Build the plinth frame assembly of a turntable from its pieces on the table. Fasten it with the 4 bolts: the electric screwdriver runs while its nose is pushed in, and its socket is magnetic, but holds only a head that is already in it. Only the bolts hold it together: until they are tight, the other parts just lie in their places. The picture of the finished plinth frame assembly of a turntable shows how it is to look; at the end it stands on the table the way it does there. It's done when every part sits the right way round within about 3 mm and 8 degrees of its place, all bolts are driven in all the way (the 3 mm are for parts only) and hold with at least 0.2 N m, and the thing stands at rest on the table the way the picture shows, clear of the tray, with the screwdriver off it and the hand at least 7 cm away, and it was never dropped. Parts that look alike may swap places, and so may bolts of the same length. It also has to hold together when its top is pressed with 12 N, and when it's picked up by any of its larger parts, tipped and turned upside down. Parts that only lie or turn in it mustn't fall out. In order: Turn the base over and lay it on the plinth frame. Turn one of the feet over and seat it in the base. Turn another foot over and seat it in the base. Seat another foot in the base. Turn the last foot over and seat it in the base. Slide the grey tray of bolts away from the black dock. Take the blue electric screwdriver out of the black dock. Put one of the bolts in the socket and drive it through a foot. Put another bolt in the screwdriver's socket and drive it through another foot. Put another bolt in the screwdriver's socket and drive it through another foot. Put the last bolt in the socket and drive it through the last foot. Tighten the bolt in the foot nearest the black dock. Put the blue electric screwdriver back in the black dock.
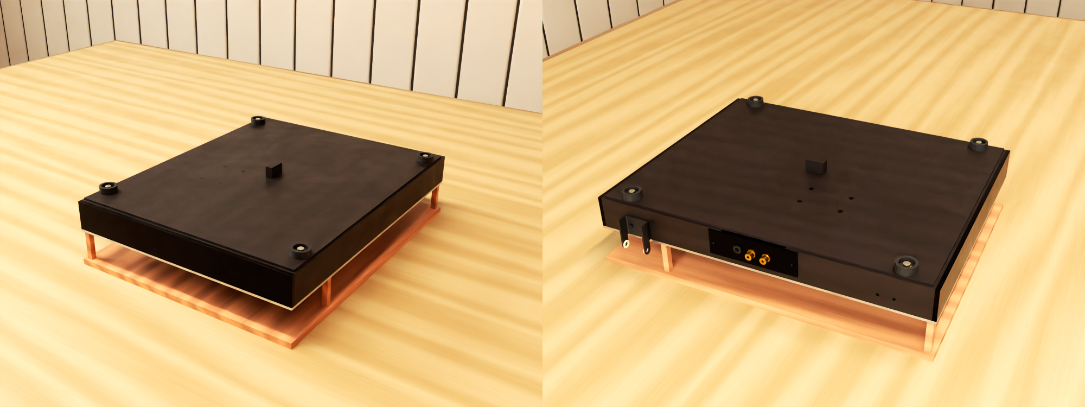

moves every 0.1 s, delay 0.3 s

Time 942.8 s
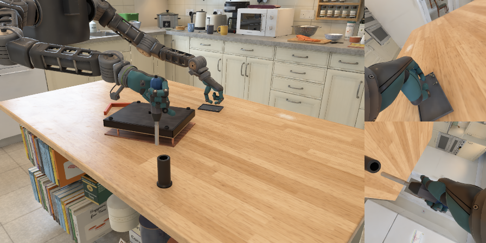C522 R480563430523531408597504525000t563597579i521538581m506531566r489535569e359531489 L534621607495599487409501542001t518465607i518441608m507457574r490460566e446559681

hold
Ri500499495r500501496
hold
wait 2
Ri500500495r500501496
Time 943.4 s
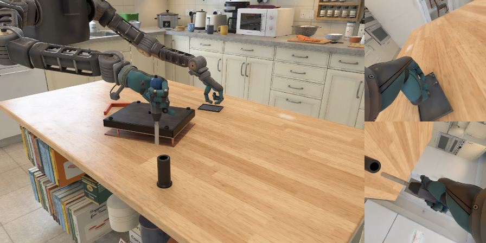C522 R480563430523531408597504525000t563597579i521537581m505531566r489534569e359531489 L534621607495599487409501542001t518465607i518441608m507457574r490460566e446559681

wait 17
L500501499
L500502497
L499503496500501499500
L499503495
L498504496500500500500
